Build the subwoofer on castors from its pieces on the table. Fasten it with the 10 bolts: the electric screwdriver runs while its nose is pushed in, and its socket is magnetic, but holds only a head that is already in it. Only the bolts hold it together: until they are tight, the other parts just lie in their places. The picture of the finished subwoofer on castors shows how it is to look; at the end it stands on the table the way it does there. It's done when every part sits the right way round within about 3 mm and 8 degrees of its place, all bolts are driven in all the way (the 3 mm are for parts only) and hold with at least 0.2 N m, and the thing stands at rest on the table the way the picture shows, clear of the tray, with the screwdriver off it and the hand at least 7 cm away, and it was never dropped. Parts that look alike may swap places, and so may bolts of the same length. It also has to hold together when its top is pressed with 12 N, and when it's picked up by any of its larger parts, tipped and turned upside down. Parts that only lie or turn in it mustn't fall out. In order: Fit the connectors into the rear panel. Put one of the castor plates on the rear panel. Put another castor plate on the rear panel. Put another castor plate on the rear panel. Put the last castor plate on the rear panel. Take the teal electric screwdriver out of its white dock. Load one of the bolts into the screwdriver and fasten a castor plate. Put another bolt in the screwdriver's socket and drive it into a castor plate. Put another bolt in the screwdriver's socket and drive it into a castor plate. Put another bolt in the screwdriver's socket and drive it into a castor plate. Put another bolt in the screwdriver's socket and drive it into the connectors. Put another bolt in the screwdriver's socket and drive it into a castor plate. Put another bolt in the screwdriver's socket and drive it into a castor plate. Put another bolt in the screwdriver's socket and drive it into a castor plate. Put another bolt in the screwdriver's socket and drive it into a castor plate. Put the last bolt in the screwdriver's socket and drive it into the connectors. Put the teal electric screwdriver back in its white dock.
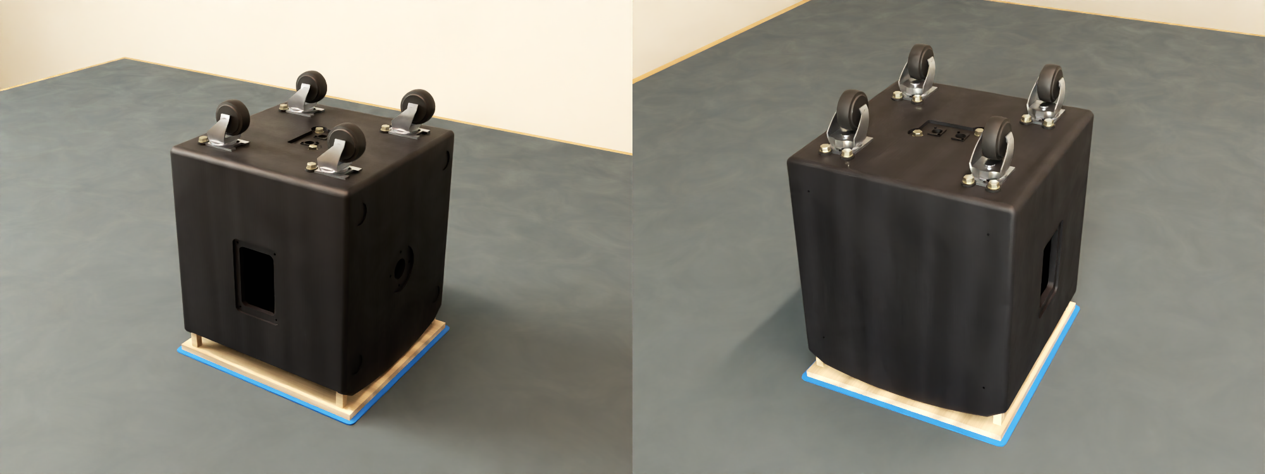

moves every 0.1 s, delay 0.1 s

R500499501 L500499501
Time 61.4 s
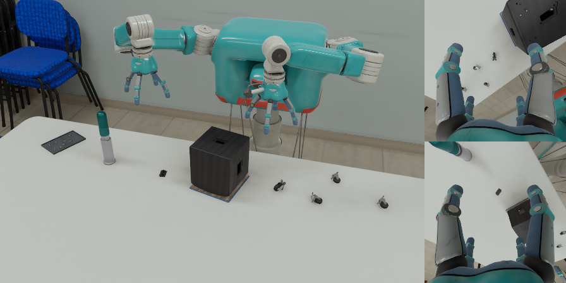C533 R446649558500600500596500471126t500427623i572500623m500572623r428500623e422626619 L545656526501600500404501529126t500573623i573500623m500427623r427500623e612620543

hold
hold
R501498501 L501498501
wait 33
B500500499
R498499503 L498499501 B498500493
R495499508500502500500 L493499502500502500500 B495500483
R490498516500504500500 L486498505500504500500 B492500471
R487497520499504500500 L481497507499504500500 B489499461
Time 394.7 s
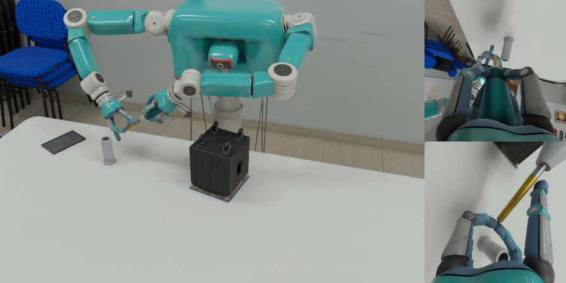C533 R420700581557571458441499419000t500495611i582500620m500506611r424500622e367625661 L445676571430566527541569440027t500520622i520500622m500480622r479500622e555640558

L500498501514488495500i459503462m498540468r542503463
L500498501513488495500i459503462m498540468r542503463
L500498501513488495500i459503462m498540468r542503463
L500498501514487495500i459503462m498540468r542503463
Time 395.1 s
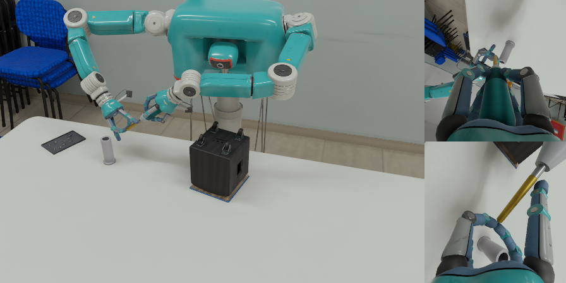C533 R420700581557571458441499419000t500495611i582500620m500506611r424500622e367625661 L445676571429565527557575468027t500520622i520500622m500480622r479500622e555640558

L501498501511490496500i459503462m498540468r542503463
Lt499470481i459503462m498540468r542503463
L500497501501499499500i459503462m497540468r542503463
Li459503461m497540468r541503463
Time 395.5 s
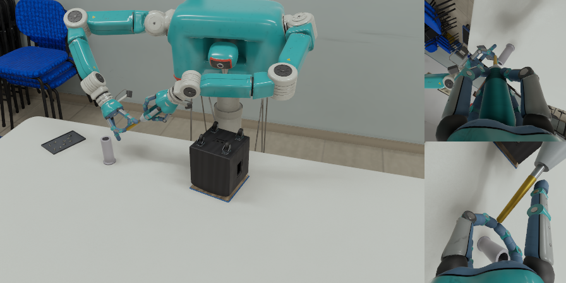C533 R420700581557571458441499419000t500495611i582500619m500505611r424500622e367625661 L445676571429565528561576478027t500520622i520500622m500480622r479500622e555640558

Li459503462m497540468r542503463
Li459503462m497540468r542503463e500494499
Li459503462m497540468r542503463
Li459503462m497539468r542503463
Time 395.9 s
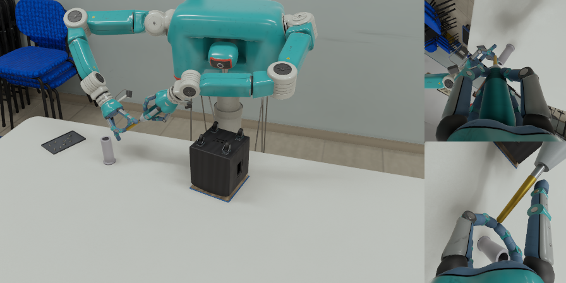C533 R420700581557571458441499419000t500495611i582500619m500505611r424500622e367624661 L445676571429565527561576477027t500520622i520500622m500480622r479500622e555638558

Li459503462m497539468r542503463
L501498501498502501500i459503462m497539469r542503463
L500498501496504502500i459503462m497539469r542503463
L500498501493507503500i459503461m497539468r541503463
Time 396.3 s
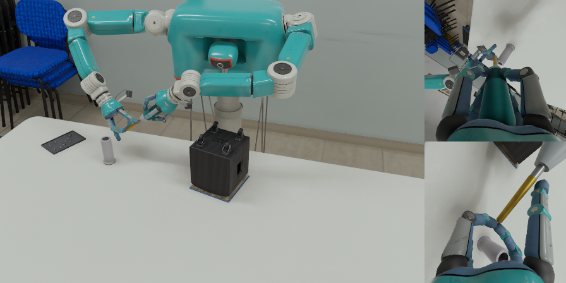C533 R420700581557571458441499419000t500495611i582500619m500505611r424500622e367625661 L445676571429565528560576473027t500520622i520500622m500480622r479500622e555639558

L500498501490509503500i459503462m497539469r542503463
L500498501488511504500i459503462m497539469r542503463
L500498501487511505500i459503462m497539469r542503463
L500498501491507503500i459503461m497539468r542503463
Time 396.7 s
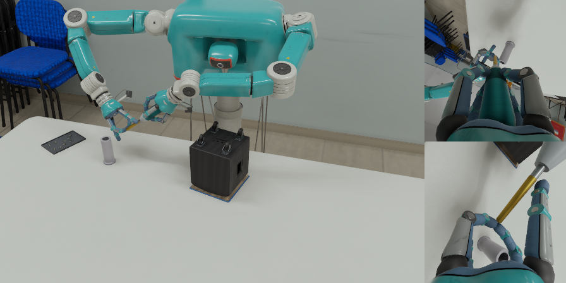C533 R420700581557571458441499419000t500494611i582500619m500505611r424500622e367625661 L445676571430566527549573452027t500520622i520500622m500480622r479500622e555639558

Rm500488490 Li459503462m497539469r542503463
Li459503462m497539469r542503463
L500498501500500500500i459503462m497539469r542503463
Li459503462m497539469r542503463
Li459503462m497539469r542503463
Li459503462m497539469r542503463
Rt500507495 Li459503462m497539469r542503463
R501499500t500506496m500489491 Li459503462m497539469r542503463
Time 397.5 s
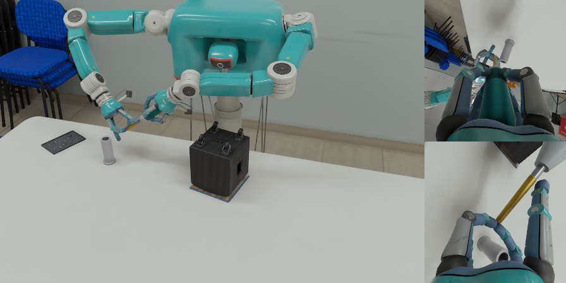C533 R420700581557571458441499419000t500494611i582500619m500505611r424500622e367625661 L445676571430566527548572449027t500520622i520500622m500480622r479500622e555638558

Rt500503498i501500499m500495496 Li459503462m497539469r542503463
R500498501t500499500i501500500m500501500 Li459503462m497539469r542503463
Rt500498500m500502500 Li459503462m497539469r542503463
Rt500497500i501500499m500503500 Li459503462m497539469r542503463
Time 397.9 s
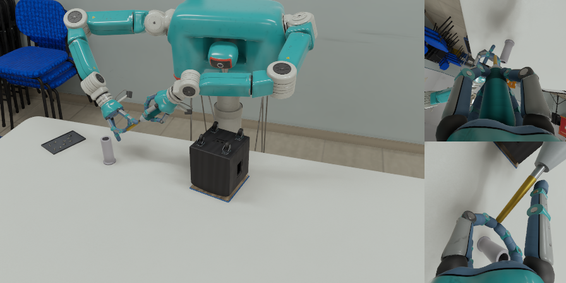C533 R420700580557571458441499419000t500494611i582500620m500506611r424500622e367625661 L445677571430566527548572449027t500520622i520500622m500480622r479500622e554638558

Rt500496500m500504500 Li459503462m497539469r542503463
Rt500495500i505500496m500505500r492500496 Li459503462m497539469r542503463
Ri510500493r486500492 Li459503462m497539469r542503463
Ri511500492r486500492 Li459503462m497539469r542503463
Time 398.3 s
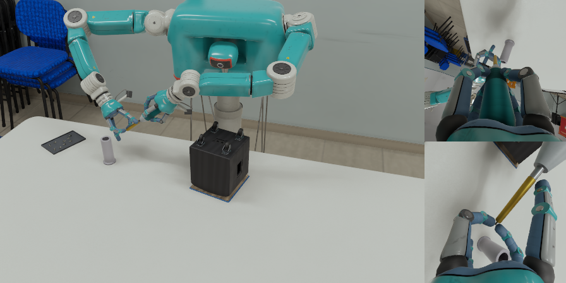C533 R420700581557571458441499419008t500489611i584500617m500510611r421500620e367625661 L445677571430566527548572449027t500520622i520500622m500480622r479500622e554638558

Ri509500493r488500492 Li459503462m497539469r542503463
Rr492500494 Lt499470480i459503462m497539469r542503463
R500499501i503500497r494500495 Li459503462m497539469r542503463
R499500502i502500498 Li459503462m497539469r542503463
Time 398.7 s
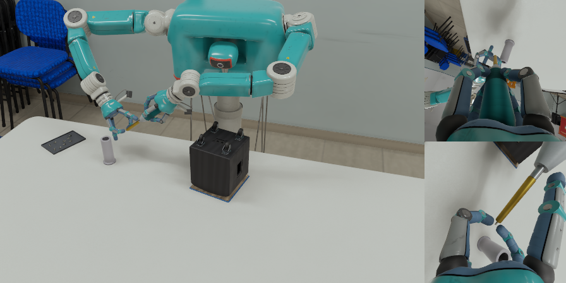C533 R420700581557571458441499419011t500488611i594500610m500512611r407500611e367625661 L445676571430566527548572449027t500520622i520500622m500480622r479500622e554638558

R497501502 Li459503462m497539469r542503463
R496501502 Li459503462m497539469r542503463
R496502503 Li459503462m497539469r542503463
R496502503 Li459503462m497539469r542503463
